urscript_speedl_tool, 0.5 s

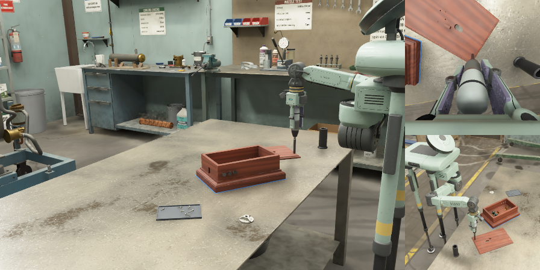R 413 444 1733, 0 100 0, 74 0 68, 35. Base. Camera 1359, -1 27 96, 100 3 0

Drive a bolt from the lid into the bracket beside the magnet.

speedl(in_tool([-0.001, -0.007, -0.047, 0.00, 0.00, -0.04]), a=5)
rq_move(254)
set_base([0.000, 0.000, 0.000])
